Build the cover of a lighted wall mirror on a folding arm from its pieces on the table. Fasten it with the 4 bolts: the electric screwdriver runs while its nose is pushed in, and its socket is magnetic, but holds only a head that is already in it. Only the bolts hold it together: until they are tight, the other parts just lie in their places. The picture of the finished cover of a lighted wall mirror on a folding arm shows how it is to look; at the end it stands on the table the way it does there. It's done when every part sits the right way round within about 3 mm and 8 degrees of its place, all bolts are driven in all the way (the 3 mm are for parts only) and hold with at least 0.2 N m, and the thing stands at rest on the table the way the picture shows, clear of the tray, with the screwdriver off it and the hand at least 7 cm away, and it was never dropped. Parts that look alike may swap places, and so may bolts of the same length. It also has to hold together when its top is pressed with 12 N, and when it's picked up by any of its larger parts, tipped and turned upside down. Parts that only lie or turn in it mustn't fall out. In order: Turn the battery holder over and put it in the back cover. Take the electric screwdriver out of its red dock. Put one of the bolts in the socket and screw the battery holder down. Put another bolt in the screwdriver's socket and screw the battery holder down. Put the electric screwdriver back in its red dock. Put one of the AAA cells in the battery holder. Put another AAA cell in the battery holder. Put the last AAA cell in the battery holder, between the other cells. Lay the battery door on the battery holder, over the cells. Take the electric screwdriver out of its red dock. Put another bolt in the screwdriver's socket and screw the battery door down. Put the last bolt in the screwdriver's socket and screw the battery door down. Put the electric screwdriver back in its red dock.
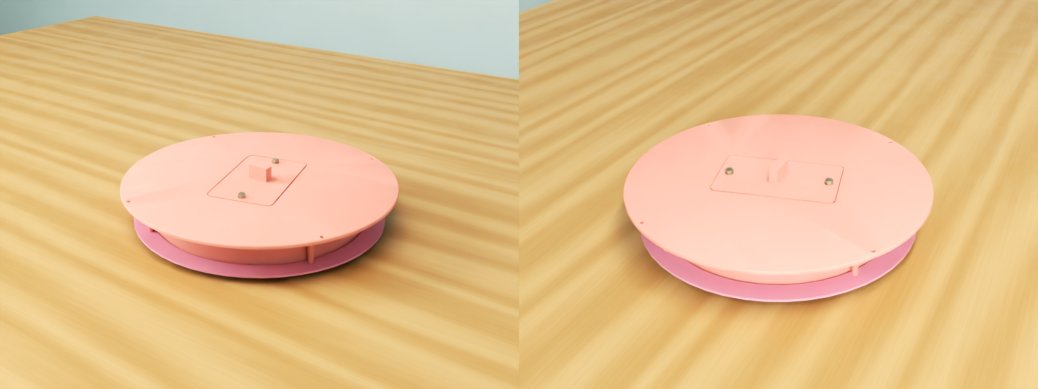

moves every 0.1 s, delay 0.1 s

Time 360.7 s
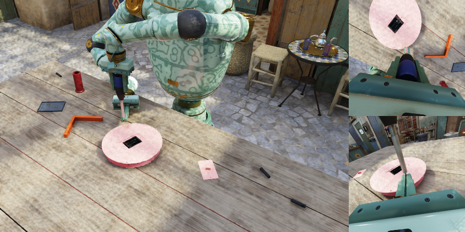C536 R447696500502519402400500498002e403657605 L448657500500600500407500536037e511582472

L500499500500523500500
L500499500500523500500
L500500500500523500500
L500500500500518500500
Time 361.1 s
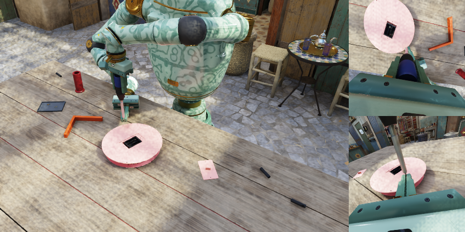C536 R447696500502518402400500498002e403657605 L448657500500600500422500562037e512585470

L500499501500508500500
hold
hold
L501499500
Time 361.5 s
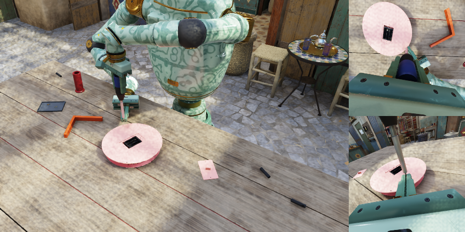C536 R447696500502518402400500498002e403657605 L448657500500600499430500571037e511587470

hold
hold
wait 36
L500499501500501500500
L500499501500508500500
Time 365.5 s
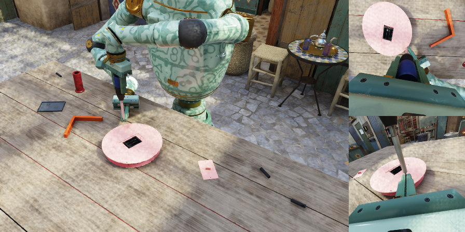C536 R447696500502518402400500498002e403657605 L448657500500600500429500571037e512587470

L500499501500516500500
L500499500500519500500
L501499500500520500500
L501499501500520500500
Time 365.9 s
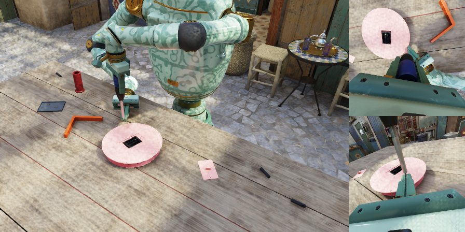C536 R447696500502518402400500498001e403657605 L448657500500600499448500585037e511589469

L500498502500520500500
L500498502500520500500
L500498501500519500500
L500498500500512500500
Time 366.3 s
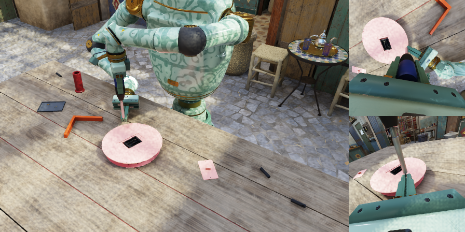C536 R447696500502518402400500498002e403657605 L447657500500600499479501598037e512593468

hold
hold
hold
hold
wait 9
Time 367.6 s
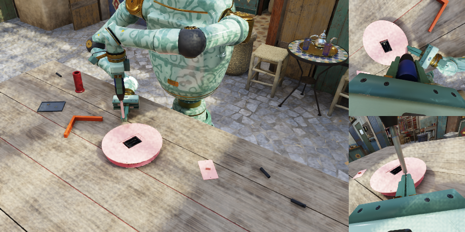C536 R447696500502518402400500498001e403657605 L447657500500600499482501598037e512594468

hold
hold
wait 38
R501500501500500501514
R501500501500500501506
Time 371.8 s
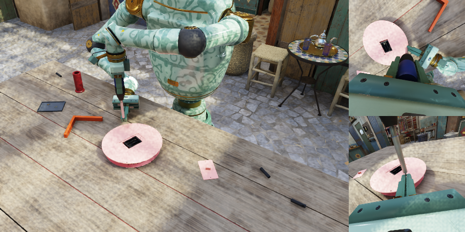C536 R447696500502518402400500498001e403657605 L447657500500600499482501598037e512594468

hold
hold
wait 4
L501498501
L501495501
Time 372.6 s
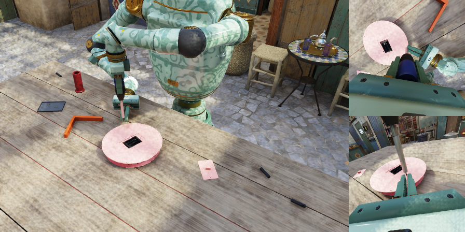C536 R447696501501518402400499498005e403657605 L447657500500600499482501598037e512594468

L500492501
L500489500
L501488501
L501489501
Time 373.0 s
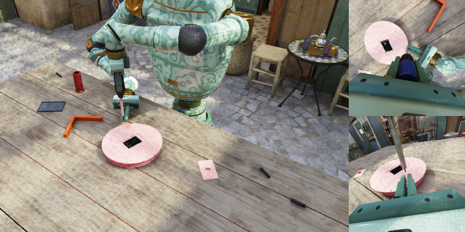C536 R447696501501518402400499498005e403657605 L447654500500600499482501598037e512592468

L500491501
L500495500
hold
L501499500
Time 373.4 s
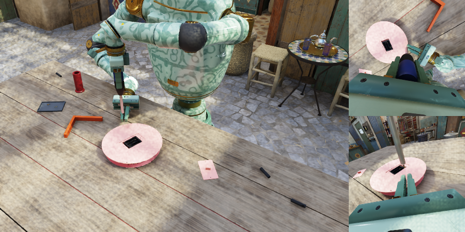C536 R447696501501518402400499498005e403657605 L447651501500600499482501598037e512590469

hold
hold
hold
hold
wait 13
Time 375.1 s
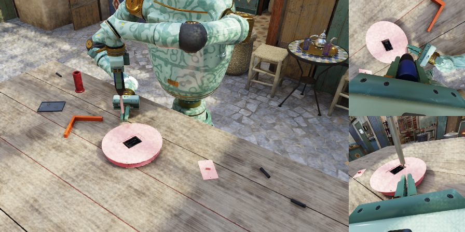C536 R447696501501518402400499498005e403657605 L447652500500600499482501598037e512590469

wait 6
L502499499
L504499495
R502500498501500500500 L509500488
R507501494503500500500 L515502479e518507486
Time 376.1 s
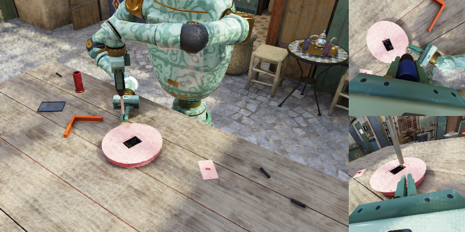C536 R447696501501519402400499498005e403657605 L449652499500600499482501598037e513590468

R512503489505500500500 L519503471
R517505483508500500500 L522503466
R520506479510500500500 L523506467
R519504478510500500500 L519513474
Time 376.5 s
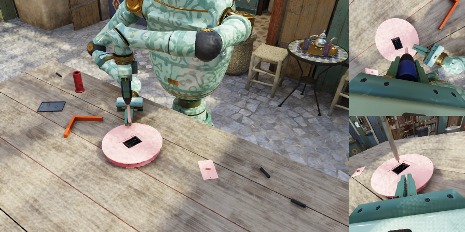C536 R454698493501529404400499498005e406660596 L458654484500600499482501598037e526594459

R515505482509500500500 L513518483
R509507491 L506516492
R503506498502500500500 L502511499
R501503501
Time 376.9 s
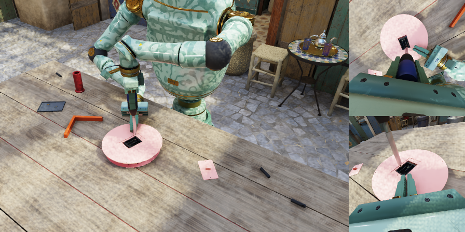C536 R458700488501536407400499498005e408661589 L462661480500600499482501598037e530598457

L500500501
hold
hold
hold
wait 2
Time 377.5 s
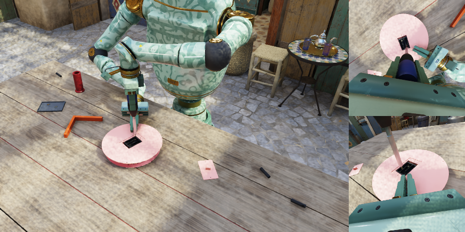C536 R459700488501536407400499498005e408661588 L462662480500600499482501598037e530599457

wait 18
L500500500
L500503500
L500507500
L500509499
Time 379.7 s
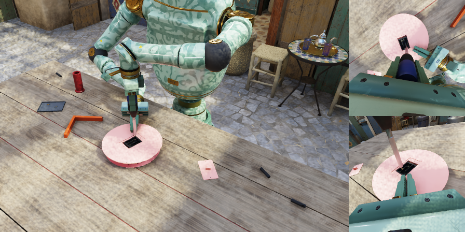C536 R459700488501536407400499498005e408661588 L462663480500600499482501598037e530599457

L500509500
L500507500
L500505500
hold
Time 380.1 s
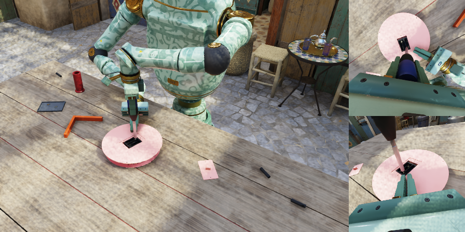C536 R459700488501536407400499498005e408661588 L461667480500600499482501598037e529602457

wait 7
L500499500
hold
hold
hold
hold
hold
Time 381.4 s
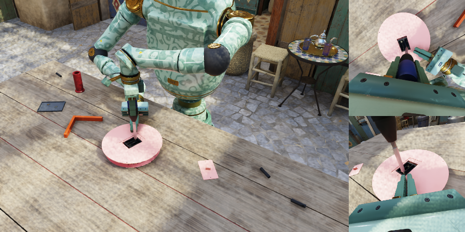C536 R459700488501536407400499498005e408661588 L461668480500600499482501598037e529603457

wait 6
L500499500
L500501500
L500502500
L500503500
L500504500
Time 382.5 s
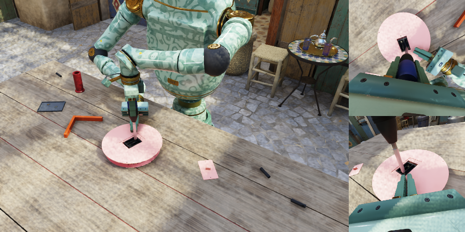C536 R459700488501536407400499498005e408661588 L461668480500600499482501598037e529603457

L500504500
R500500500500500500500 L500497500
hold
hold
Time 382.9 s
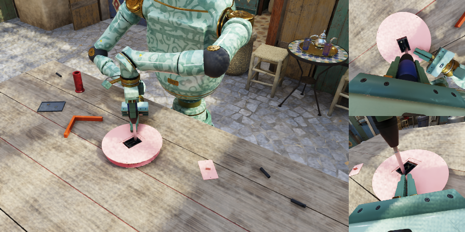C536 R458700488501536407400499498005e408661588 L461669480500600499482501598037e529604457

hold
hold
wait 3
L500499499
hold
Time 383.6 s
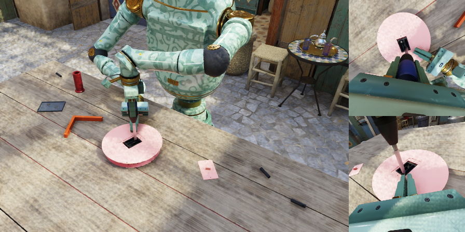C536 R458700488501536407400499498005e408661588 L461669479500600499482501598037e529604457

L501500499
L502500500
L502501500
L502500501
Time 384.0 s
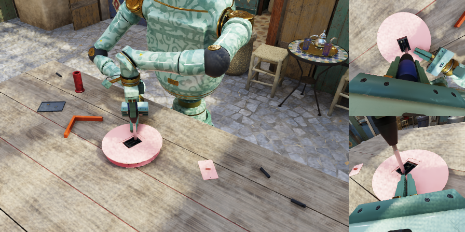C536 R458700488501536407400499498005e408661588 L461669479499600499482501598037e530604457

hold
L501499502
L500500502
L499500502
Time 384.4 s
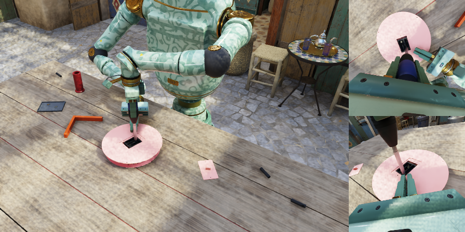C536 R458700488501536407400499498005e408661588 L462670480499600499482501598037e530604457

L499500501
L499500500
hold
L499500499
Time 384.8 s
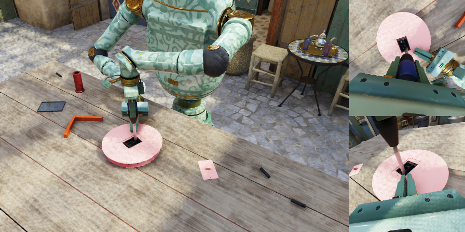C536 R458700488501536407400499498005e408661588 L461670480500600499482501598037e529604457

L500498499
L501498499
L501499500
L501500501
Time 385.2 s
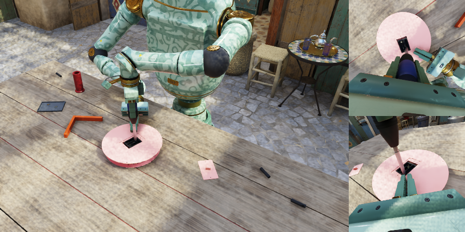C536 R458700488501536407400499498005e408661588 L461670479500600499482500598037e529604457

L501500501
hold
L501500500
hold
hold
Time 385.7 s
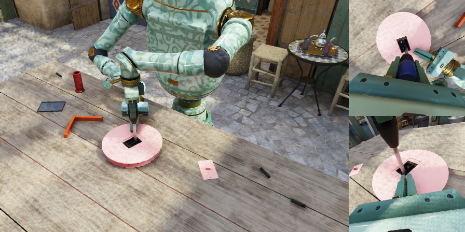C536 R458700488501536407400499498005e408661588 L461670480499600499482501598037e529605457

hold
Le497488501
hold
hold
hold
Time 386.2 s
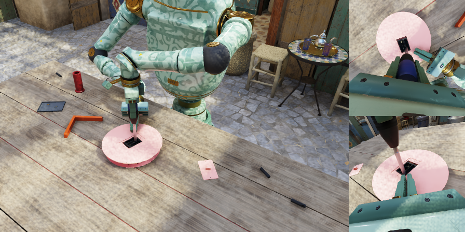C536 R458700488501536407400499498005e408661588 L461670480499600499482501598037e529602457

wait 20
L500501500
L500502500
L501503500
L501503500
hold
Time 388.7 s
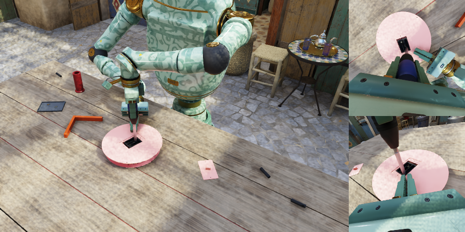C536 R458700488501536407400499498005e408661588 L461671480499600499482501598037e529602457

L500503500
hold
L501503500
L501503500
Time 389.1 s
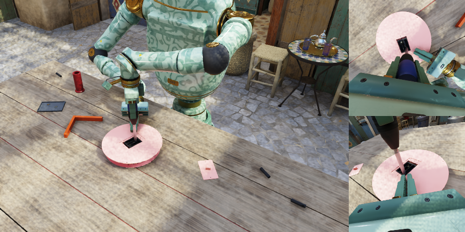C536 R458700488501536407400499498005e408661588 L461671480500600499482501598037e529602457

hold
L500503500
L500504500
hold
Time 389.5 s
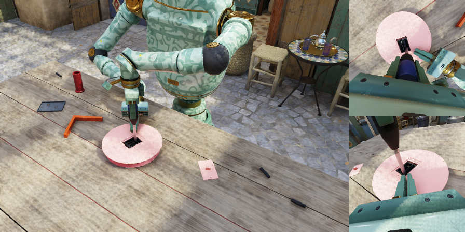C536 R459700488501536407400499498005e408661588 L461671480500600499482501598037e529602457

hold
hold
L501503500
hold
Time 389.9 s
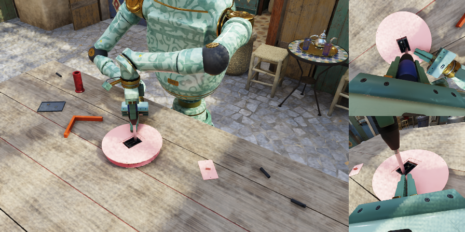C536 R459700488501536407400499498005e408661588 L461671480500600499482501598037e529602457

hold
L500504500
hold
hold
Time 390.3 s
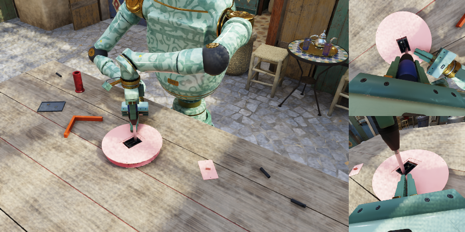C536 R459700488501536407400499498005e408661588 L461672480500600499482501598037e529603457

hold
L501503500
hold
hold
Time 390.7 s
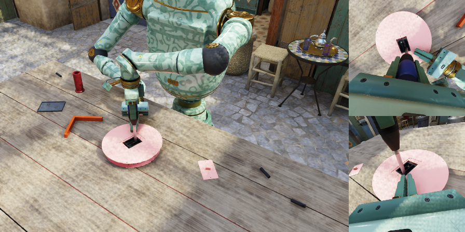C536 R459700488501536407400499498005e408661588 L461672480500600499482501598037e529603457

L500504500
hold
L501503500
L501503500
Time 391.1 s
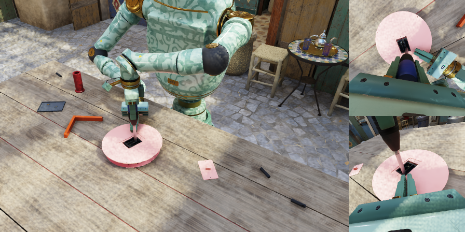C536 R459700488501536407400499498005e408661588 L461672480500600499482501598037e529603457

hold
hold
hold
L500504500
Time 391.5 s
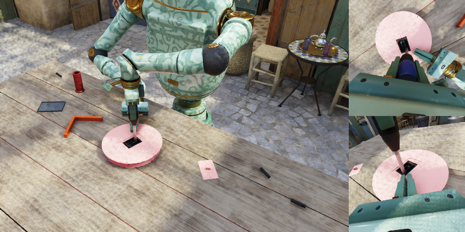C536 R458700488501536407400499498005e408661588 L461672480500600499482501598037e529603457

hold
L501503500
L501503500
hold
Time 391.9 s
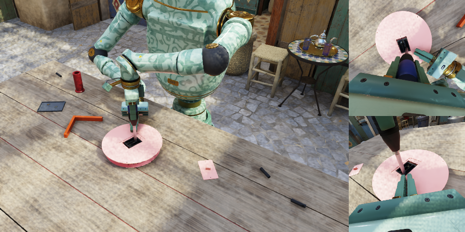C536 R459700488501536407400499498005e408661588 L461672480500600499481501598037e529603457

hold
hold
hold
Le498494502
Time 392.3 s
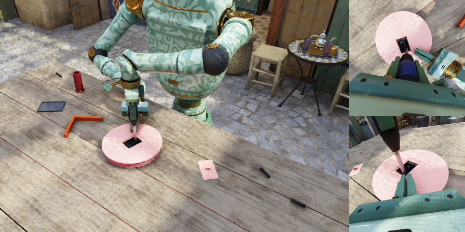C536 R459700488501536407400499498005e408661588 L461672480500600499482501598037e529603457

hold
hold
hold
hold
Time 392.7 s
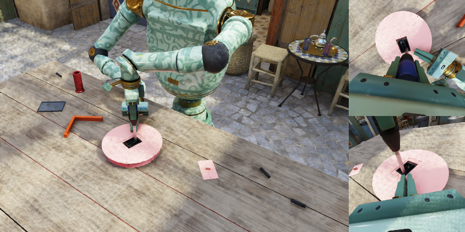C536 R459700488501536407400499498005e408661588 L461672480500600499482501598037e528601458

hold
hold
hold
hold
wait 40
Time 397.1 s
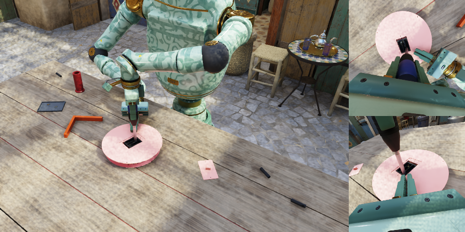C536 R459700488501536407400499498005e408661589 L461672480500600499482501598037e528601458

hold
hold
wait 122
L501499500
R500502500 L501493500
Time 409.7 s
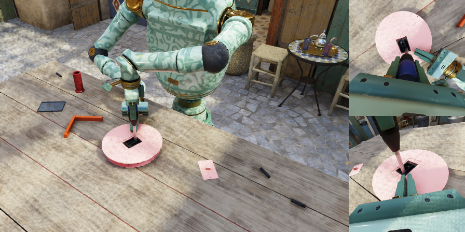C536 R459700488501536407400499498005e408661589 L461672480500600499482501598037e528601458

L501485500
L500475500
L499469500
L499468499
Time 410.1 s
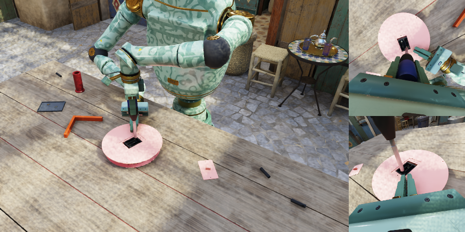C536 R458700488501536407400499498005e408661589 L462665480500600499482501598037e529597458

R501497501 L500473500
R501491501 L501480500
R498478501 L501489501
R496467503500500500518 L500495501
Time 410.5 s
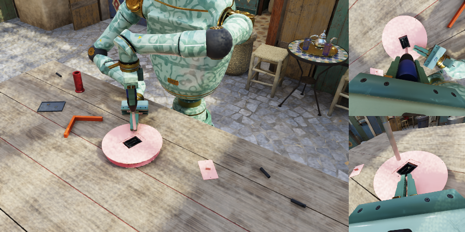C536 R459697489501537407400499498005e408660589 L462655479500600499482501598037e530590458

R489464507502503495500
R481467511504507487540
R476477513506511479526
R473490514508514474522
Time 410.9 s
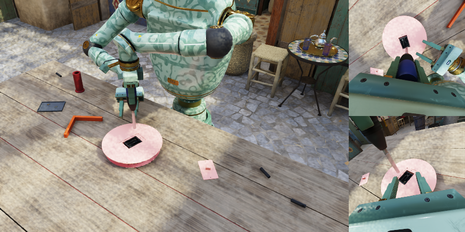C536 R452683492500540408401512505049e402655591 L461655479500600499482501598037e530589458

R473497513509515472500
R474498512509516472509
R474498512510518473500 L500494502
R475498512510519473500 L500489504
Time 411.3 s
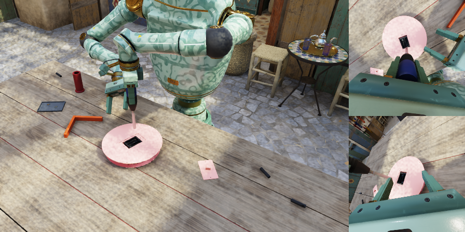C536 R441682498499553415418548531078e397649600 L461655479500600499482501598037e530589458

R477498512509519474500 L500478507500501500500
R478498512509520475500 L500467510
R478498514509521476500 L500472520
R479498516509522477500 L498488531
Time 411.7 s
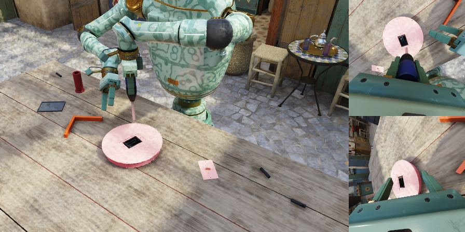C536 R431681503498565424455567559078e394644605 L461644483500600499483501599037e530583460

R480498517509523477500 L493498540
R481497517510524478500 L488500546
R482497518510524479500 L487500549
R483498520509525480500 L488500549
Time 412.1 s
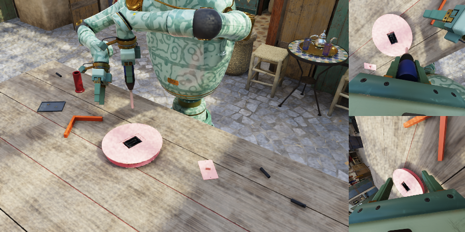C536 R423679510498576435503565576078e392639610 L457644501500600499483501599037e522579466

R483498521509526481500 L488500550
R484498522509526482500 L488501550
R484498522509527483500 L489501547
R484498523510528484500 L490500542
